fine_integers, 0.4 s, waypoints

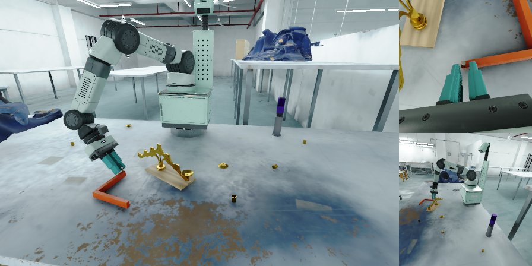R 481 -152 28, 14 63 -76, 97 -22 0, 15. Camera 1032 231 401, -92 -14 -36, -15 99 0
48092,-15184,2819,-20368,-16173,-7443,1531

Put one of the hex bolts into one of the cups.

48138,-14928,4018,-23176,-18372,-3099,1531
